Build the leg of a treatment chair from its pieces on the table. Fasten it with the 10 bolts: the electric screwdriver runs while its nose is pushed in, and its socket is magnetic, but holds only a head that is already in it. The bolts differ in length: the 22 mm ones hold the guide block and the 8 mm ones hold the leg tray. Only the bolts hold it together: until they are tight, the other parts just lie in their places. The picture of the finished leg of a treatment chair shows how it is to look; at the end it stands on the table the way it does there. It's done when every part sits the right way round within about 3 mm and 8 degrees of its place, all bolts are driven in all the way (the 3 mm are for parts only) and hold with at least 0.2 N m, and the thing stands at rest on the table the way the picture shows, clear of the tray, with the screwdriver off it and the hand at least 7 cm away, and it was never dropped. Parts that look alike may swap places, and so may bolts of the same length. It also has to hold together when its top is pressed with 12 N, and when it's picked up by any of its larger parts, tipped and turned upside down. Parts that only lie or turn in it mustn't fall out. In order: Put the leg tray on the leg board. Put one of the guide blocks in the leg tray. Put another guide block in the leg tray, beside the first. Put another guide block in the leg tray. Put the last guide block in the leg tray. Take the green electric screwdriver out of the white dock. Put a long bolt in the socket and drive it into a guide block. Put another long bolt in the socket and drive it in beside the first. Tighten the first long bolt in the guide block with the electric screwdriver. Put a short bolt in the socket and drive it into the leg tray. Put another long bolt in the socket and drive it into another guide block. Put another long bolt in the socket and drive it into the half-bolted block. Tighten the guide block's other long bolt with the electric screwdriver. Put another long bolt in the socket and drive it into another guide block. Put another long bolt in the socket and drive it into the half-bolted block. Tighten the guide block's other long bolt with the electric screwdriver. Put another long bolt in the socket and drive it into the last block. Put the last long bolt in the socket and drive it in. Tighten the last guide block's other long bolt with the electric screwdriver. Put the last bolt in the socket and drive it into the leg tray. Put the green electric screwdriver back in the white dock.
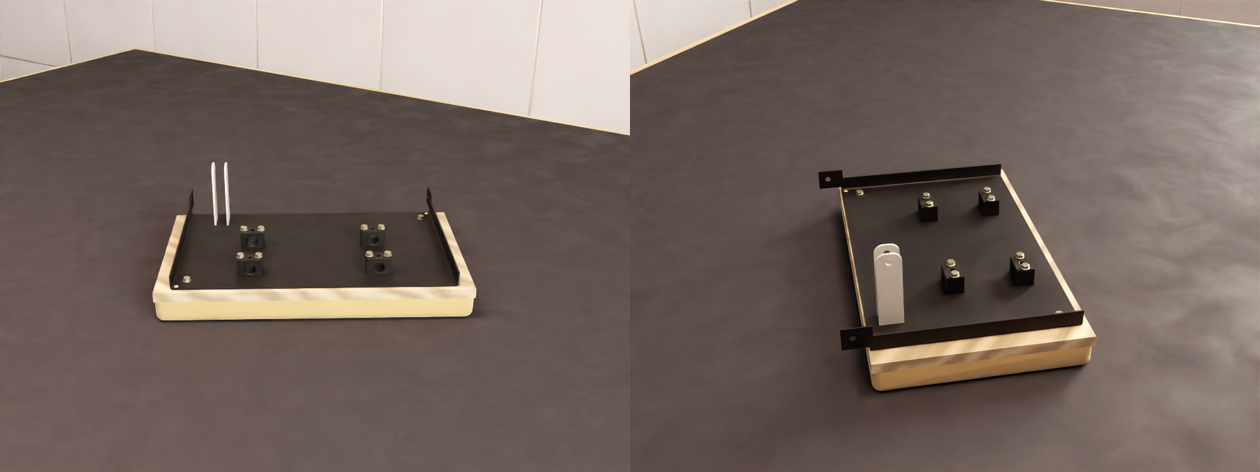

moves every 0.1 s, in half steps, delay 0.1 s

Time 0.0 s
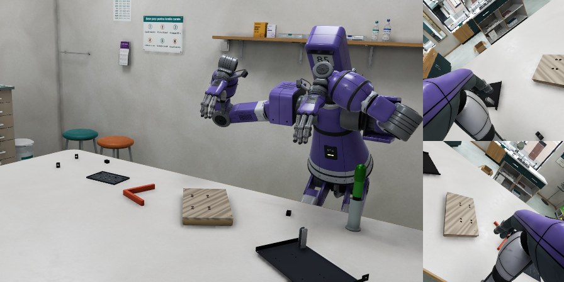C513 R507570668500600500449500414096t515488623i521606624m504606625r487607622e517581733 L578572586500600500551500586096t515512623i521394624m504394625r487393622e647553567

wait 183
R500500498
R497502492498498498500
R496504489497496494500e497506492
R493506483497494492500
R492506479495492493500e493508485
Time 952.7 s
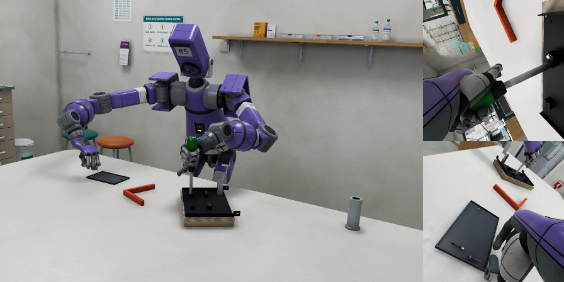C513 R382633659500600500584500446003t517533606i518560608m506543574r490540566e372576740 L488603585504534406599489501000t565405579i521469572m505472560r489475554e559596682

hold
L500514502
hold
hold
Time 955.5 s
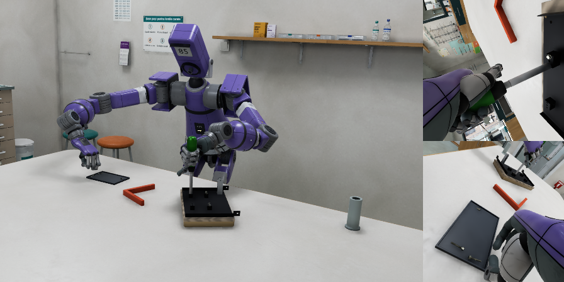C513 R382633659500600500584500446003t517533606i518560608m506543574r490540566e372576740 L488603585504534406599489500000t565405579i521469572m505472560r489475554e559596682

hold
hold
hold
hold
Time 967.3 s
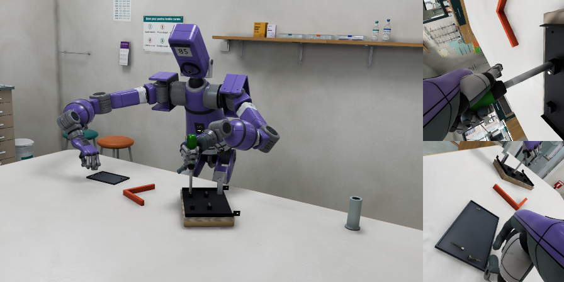C513 R382633659500600500584500446003t517533606i518560608m506543574r490540566e372576740 L487602589504534406599489500000t566405579i521469572m505472560r489475554e561597683

L500516502
L500518500
hold
hold
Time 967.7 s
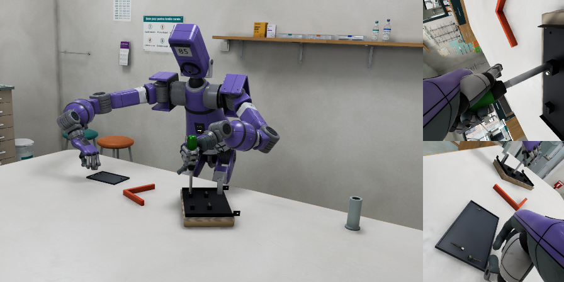C513 R382633659500600500584500446003t517533606i518560608m506543574r490540566e372576740 L488603589504534406599490501000t565405579i521469572m505472560r489475554e561597683

hold
hold
hold
hold
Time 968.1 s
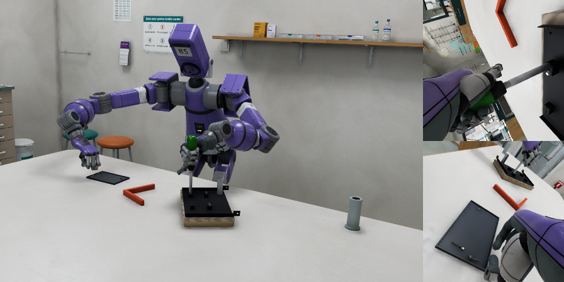C513 R382633659500600500584500446003t517533606i518560608m506543574r490540566e372576740 L488603589504534406599489500000t565405579i521469572m505472560r489475554e561597683

hold
hold
hold
hold
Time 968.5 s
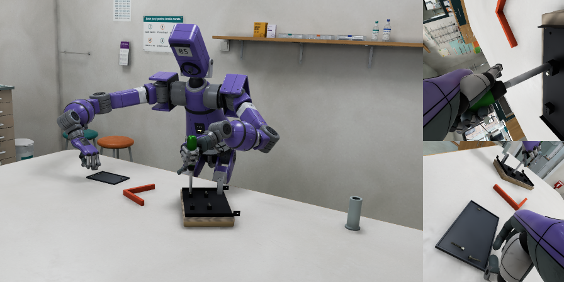C513 R382633659500600500584500446003t517533606i518560608m506543574r490540566e372576740 L488603589504534406599489500000t565405579i521469572m505472560r489475554e561597683

hold
L500506500
L500498500
L500494500
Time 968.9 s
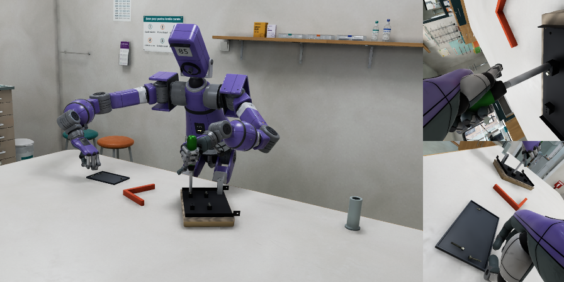C513 R382633659500600500584500446003t517533606i518560608m506543574r490540566e372576740 L488602589504534406599489500000t565405579i521469572m505472560r489475554e561597683

L500494502
L500494500
hold
L500494500
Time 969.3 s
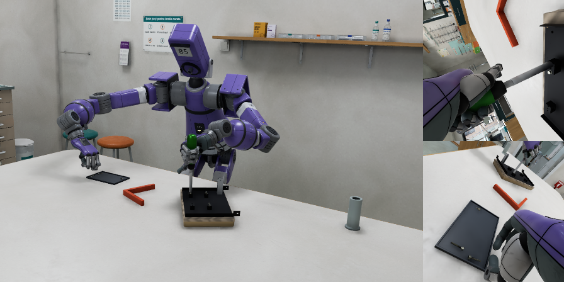C513 R382633659500600500584500446003t517533606i518560608m506543574r490540566e372576740 L488602589504534406599489500000t566405579i521469572m505472560r490475554e561597683

hold
L500494502
L501494504
L498492502
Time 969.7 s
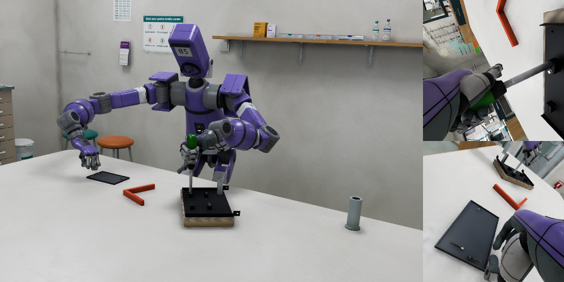C513 R382633659500600500584500446003t517533606i518560608m506543574r490540566e372576740 L488601589504533406599489500000t566405579i521469572m505472560r490475554e561597683

hold
L498492500
L500496500
hold
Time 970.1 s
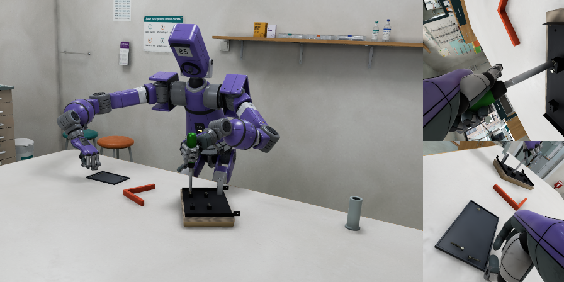C513 R382633659500600500584500446003t517533606i518560608m506543574r490540566e372576740 L487600589504533406599489500000t566405579i521469572m505472560r490475554e561596683

hold
hold
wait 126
L500496498
L501492496
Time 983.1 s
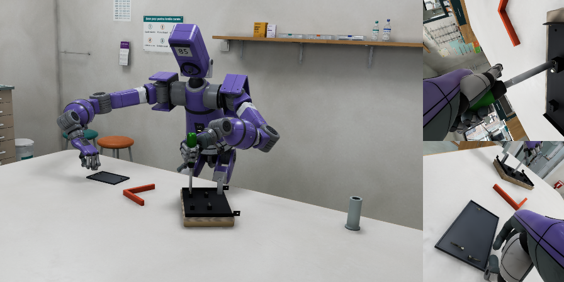C513 R382633659500600500584500446003t517533606i518560608m506543574r490540566e372576740 L487600588504534406599489500000t566405579i521469572m505472560r490475554e560596682

L502492489
L503494483
L501498482
L502500486
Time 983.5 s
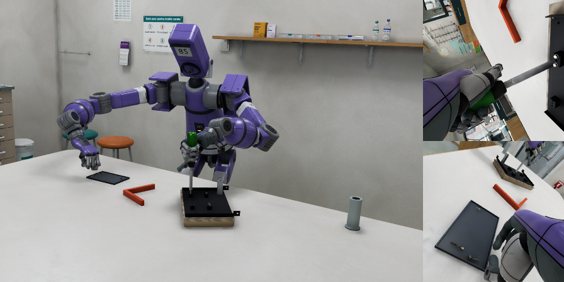C513 R382633659500600500584500446003t517533606i518560608m506543574r490540566e372576740 L488599585504534406599489500000t566405579i521469572m505472560r490475554e559595681

hold
hold
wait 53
L500502500
L500506502
